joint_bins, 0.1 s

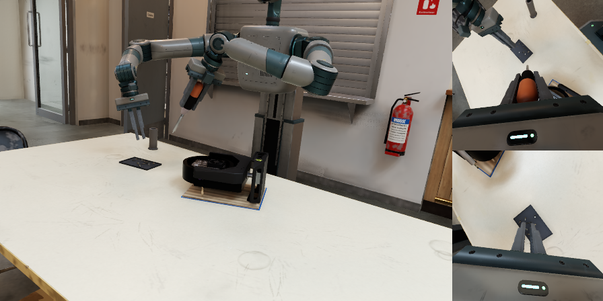R joints 80 42 -97 87 -81 66 -11, 645 -211 120, -6 30 -95, 78 -58 -23, 12. L joints 75 30 -68 101 -92 78 -52, 619 17 284, 3 -49 -87, -87 41 -26, 35. Torso joints 760. Base. Camera 1597 917 475, -78 -57 -26, -60 79 8

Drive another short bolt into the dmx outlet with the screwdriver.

128 125 124 123 129 128 150 24 130 135 127 132 130 135 144 51 128 128 128 128
